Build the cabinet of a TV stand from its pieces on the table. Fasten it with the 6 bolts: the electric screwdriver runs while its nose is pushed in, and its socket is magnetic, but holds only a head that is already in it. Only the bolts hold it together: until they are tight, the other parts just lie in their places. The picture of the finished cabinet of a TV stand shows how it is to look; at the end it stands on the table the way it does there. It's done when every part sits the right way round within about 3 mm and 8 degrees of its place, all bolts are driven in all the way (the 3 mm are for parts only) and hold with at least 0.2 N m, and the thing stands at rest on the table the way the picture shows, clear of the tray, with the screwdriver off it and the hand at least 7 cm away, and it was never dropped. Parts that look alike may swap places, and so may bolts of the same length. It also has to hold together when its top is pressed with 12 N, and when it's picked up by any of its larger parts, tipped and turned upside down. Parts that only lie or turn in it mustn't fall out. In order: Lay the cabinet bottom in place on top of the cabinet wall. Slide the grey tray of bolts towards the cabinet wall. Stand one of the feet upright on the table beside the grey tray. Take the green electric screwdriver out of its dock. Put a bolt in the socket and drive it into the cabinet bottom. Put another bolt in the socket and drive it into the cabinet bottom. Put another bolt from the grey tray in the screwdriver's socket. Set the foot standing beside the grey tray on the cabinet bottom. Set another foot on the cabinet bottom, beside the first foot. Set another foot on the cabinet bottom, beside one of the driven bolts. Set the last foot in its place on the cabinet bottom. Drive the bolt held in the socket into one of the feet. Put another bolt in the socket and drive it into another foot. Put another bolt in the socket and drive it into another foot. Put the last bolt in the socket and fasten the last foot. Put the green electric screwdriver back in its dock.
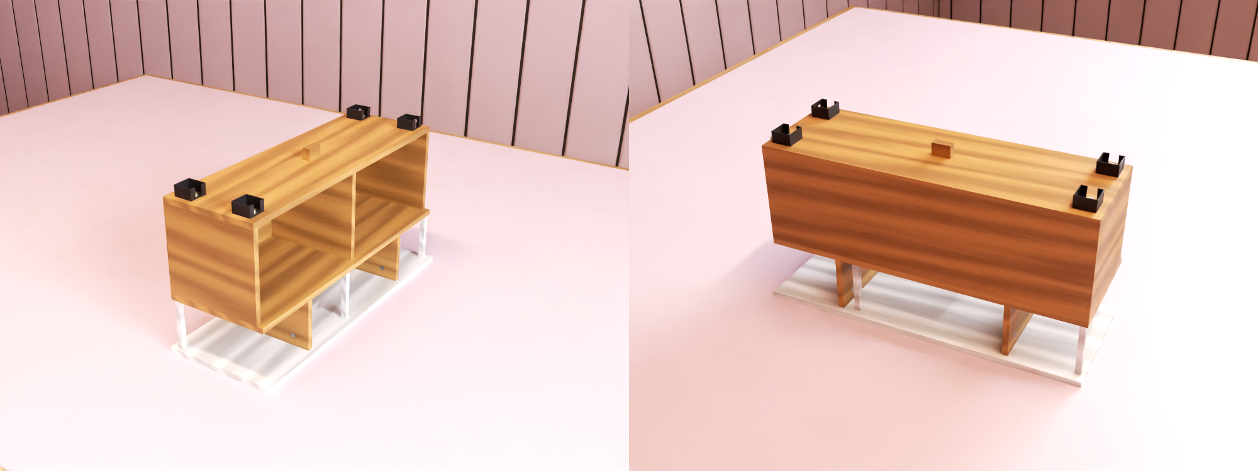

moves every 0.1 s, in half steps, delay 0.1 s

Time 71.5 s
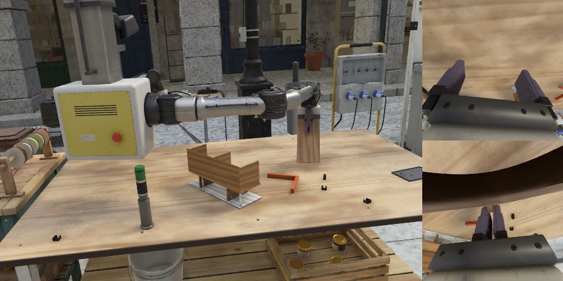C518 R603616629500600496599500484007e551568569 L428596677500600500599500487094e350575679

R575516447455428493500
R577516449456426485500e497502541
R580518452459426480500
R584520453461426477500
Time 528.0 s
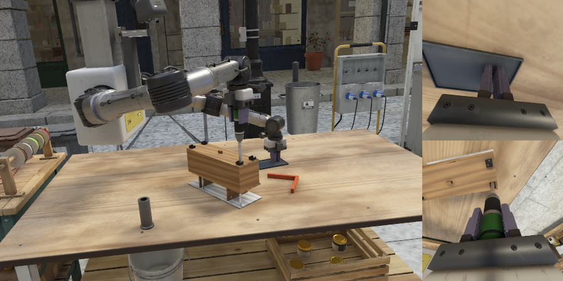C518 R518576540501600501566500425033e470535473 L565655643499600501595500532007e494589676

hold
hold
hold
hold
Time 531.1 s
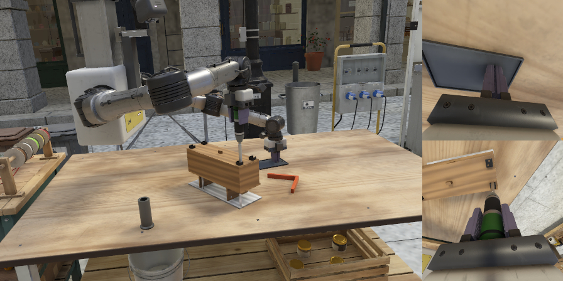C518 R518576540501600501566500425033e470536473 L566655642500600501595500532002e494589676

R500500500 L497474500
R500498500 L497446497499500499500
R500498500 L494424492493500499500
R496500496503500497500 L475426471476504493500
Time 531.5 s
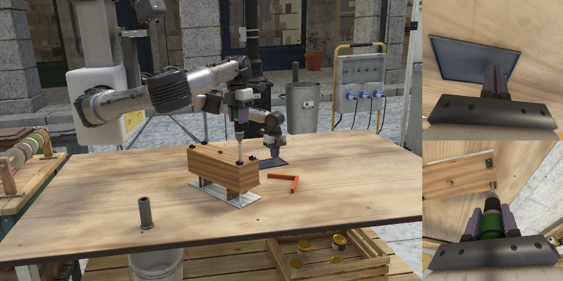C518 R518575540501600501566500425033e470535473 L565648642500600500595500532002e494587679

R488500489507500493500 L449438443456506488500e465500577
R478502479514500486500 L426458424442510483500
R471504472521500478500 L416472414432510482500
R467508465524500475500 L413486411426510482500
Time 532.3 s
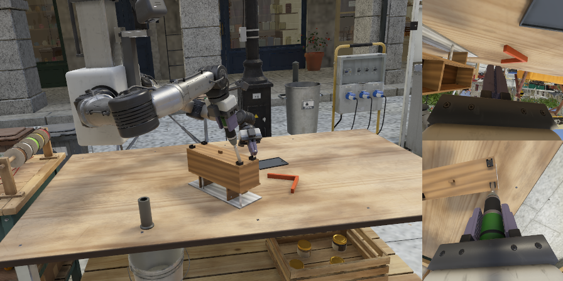C518 R508578530526593526567502426033e451544453 L536634611515564425598500520002e473599703

R496496493 L415500424428508489500
R500490497 L431502439442508491500
R500486497e497488500 L451502459459504494500
R499476499 L474500478477502498500
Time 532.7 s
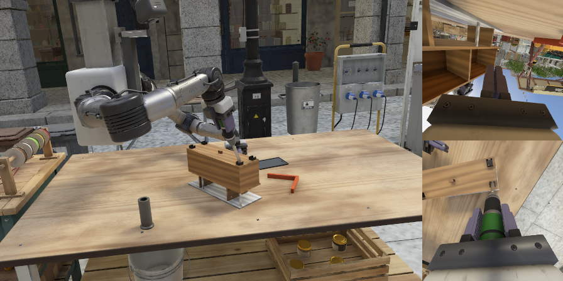C518 R507577528528592528567502426033e446545450 L520633597514524404599500514002e458617701

R499468499
R499456504499500501500
R500450514499498504500
R508460541494498506500
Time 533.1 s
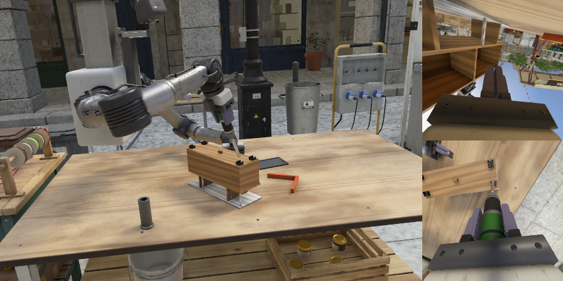C518 R507570529527592527567502426033e446542451 L518633595513518403599500513002e454622699

R516480570492496509500
R523496594489494512500e588464573 L501500501499500499500
R526504603489494512500
R525508604487496510500 L500502500500500500500
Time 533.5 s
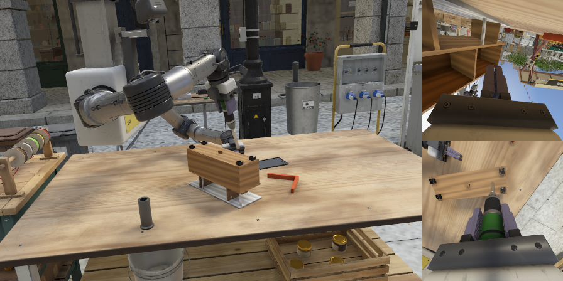C518 R510566544520596522569502428033e459536461 L518633595513517402599500513002e454622699

R523512603487496510500
R521508603489494512500e570478603
R521506603489494512500
R518502603487494510500
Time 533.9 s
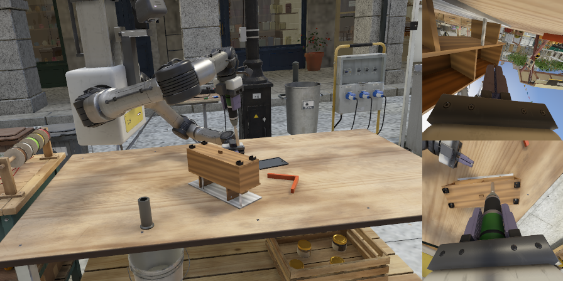C518 R514569566511598514572501431033e476531482 L518634595513517402599500513002e454622698

R516504604487494510500
R514510602487496510500
R512520595487496510500e532500611
R509540569492496506500
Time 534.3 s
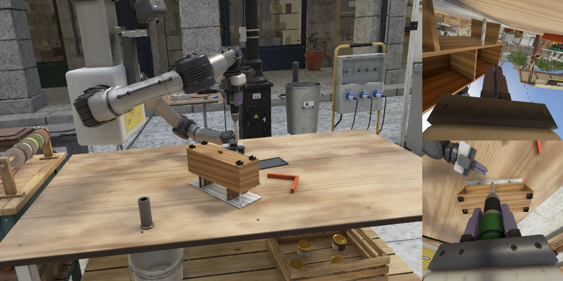C518 R517570588503600504574501433033e486529506 L518634595513518402599500513002e454622698

R505560541496498504500
R502562516
R499546504
R500524500
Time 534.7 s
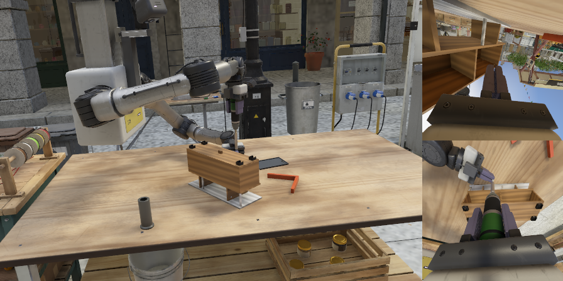C518 R518582596500600501575501434033e490534518 L518634595513518402599500513002e454622698

hold
hold
R500498500
hold
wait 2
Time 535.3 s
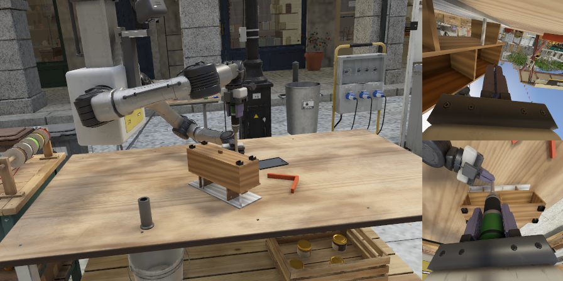C518 R518584596500600501575501434033e490536518 L518634595513518402599500513002e454622698

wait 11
R501504499e500496500
R501510499
R501514499
R501514499 L500498500
R501508499
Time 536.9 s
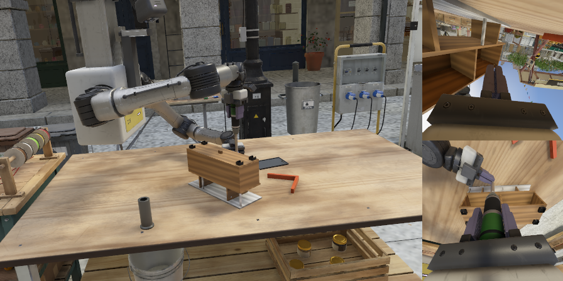C518 R518586595500600501575501434033e490537518 L518634595513517402599500513002e454622698

R500506500
R500504500
hold
hold
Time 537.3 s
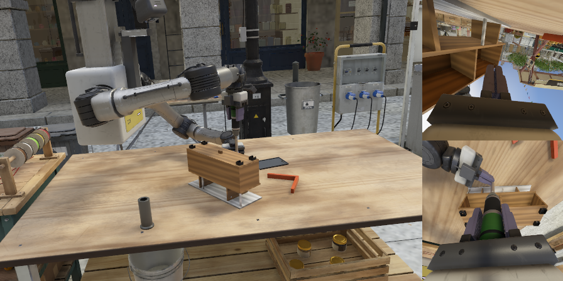C518 R518588595500600501575501434033e490538518 L518634595513518402599500513002e454622698

hold
hold
R500502500
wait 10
R499502499
R496500499
hold
R499500499
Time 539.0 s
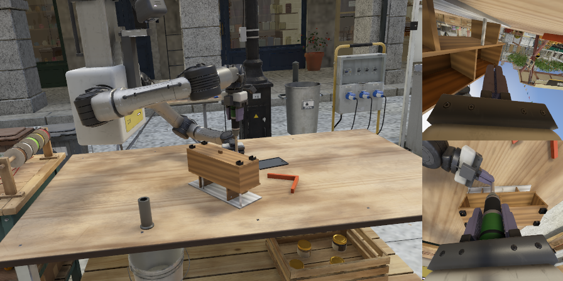C518 R518588595501600501575500434033e490538517 L518633595513518403599500513002e454621698

R504500498
R506500500
R503502503
R499502504
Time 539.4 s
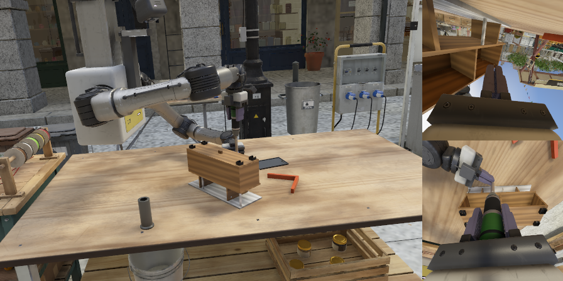C518 R518588595500600501575501434033e490538517 L518633595513518402599500514002e454622698

hold
R500500500
R501500499
hold
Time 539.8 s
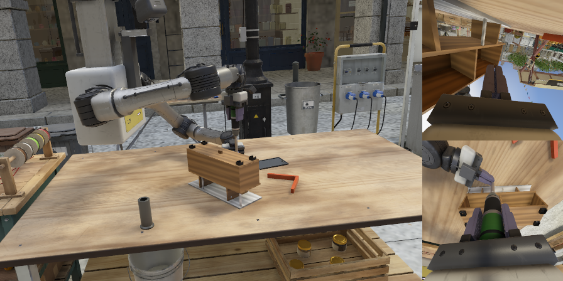C518 R518588595500600501575500434033e490538518 L518634595513518402599500513002e454622698

hold
hold
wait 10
R500502500500496500500
R500500500500484500500
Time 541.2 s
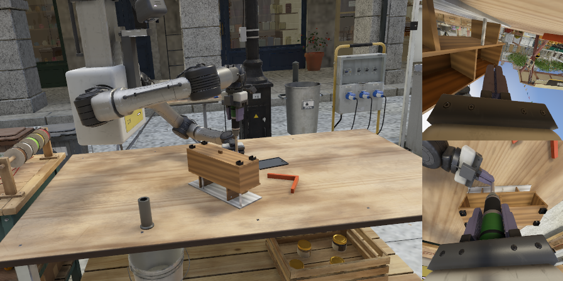C518 R518588595500600501575501434033e490538518 L518634595513518402599500513002e454622698

R500500500500470500500
R501500501500464500500
R501500501500462500500
R500500500500462500500e499500501
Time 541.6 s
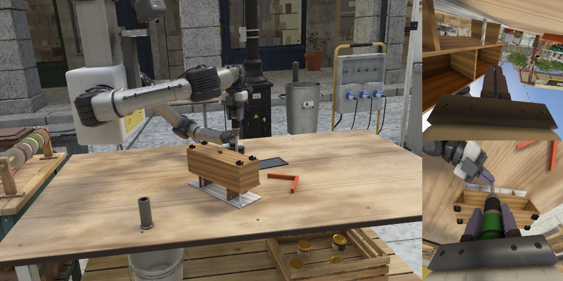C518 R518588595500600501587501451033e491539518 L518634595513518403599500513002e454622698

R500500500500464500500
R500500500500476500500
hold
hold
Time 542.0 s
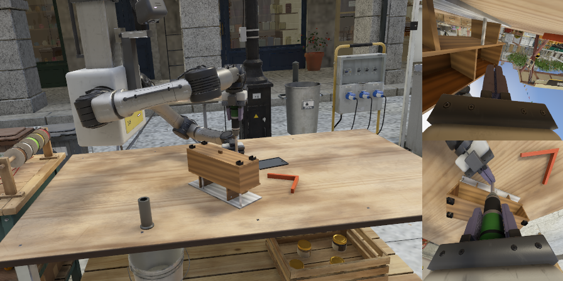C518 R518588595500600501596500471033e491539518 L518633595513518403599500513002e454622699

hold
hold
R500500500
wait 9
R500500500500488500500
R500500500500472500500
R500500500500464500500
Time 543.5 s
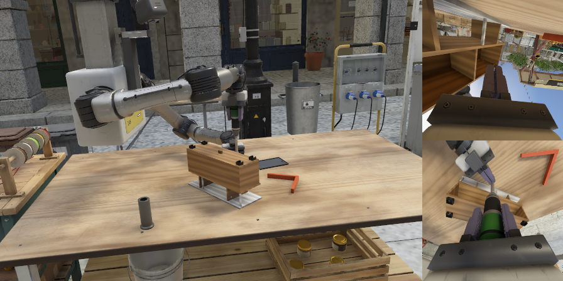C518 R518588596500600500596500473033e491539518 L518633595513518402599500513002e454622699

R500500500500462500500
R500498500500462500500
R500498500500462500500e500498500
R500498500500474500500
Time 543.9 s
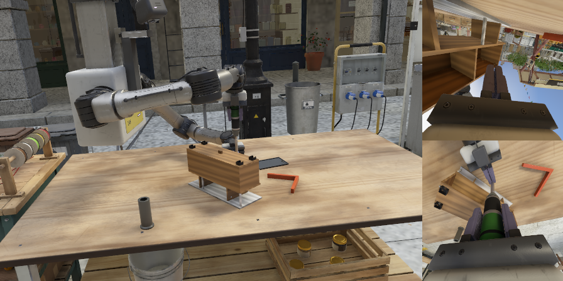C518 R518588596500600500600500500033e491541518 L518633595513518402599500513001e454622699

hold
hold
hold
hold
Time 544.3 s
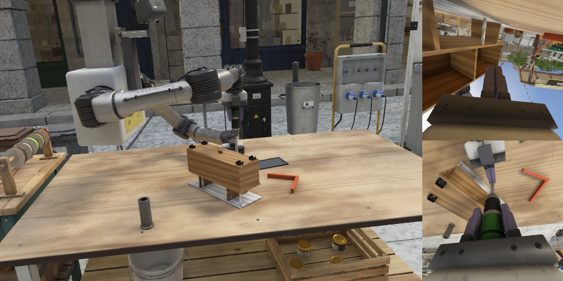C518 R518588596500600500599500512033e491541518 L518633595513517402599500513001e454622699

hold
hold
hold
hold
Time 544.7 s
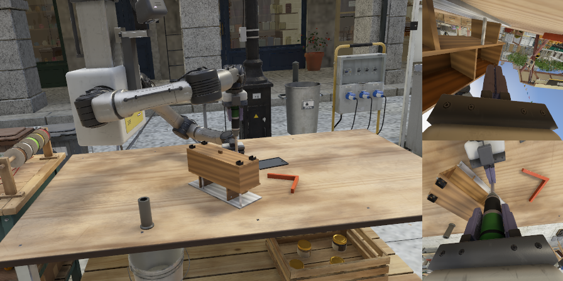C518 R518588596500600500599500511033e491541518 L518633595513517402599500513001e454622699

hold
hold
hold
hold
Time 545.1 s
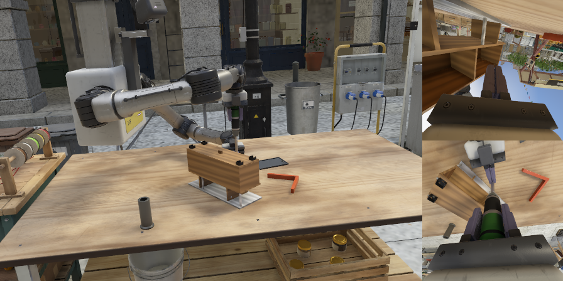C518 R518588596500600500599500511033e491541518 L518633595513518402599500513001e454622699

hold
hold
hold
hold
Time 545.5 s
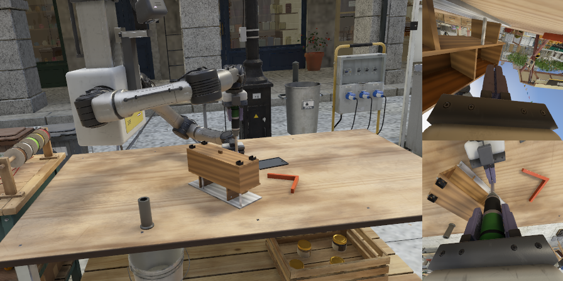C518 R518588596500600500599500511033e491541518 L518633595513518402599500513002e454622699

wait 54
L500502500500500500515
L500502500500500500508
hold
hold
hold
hold
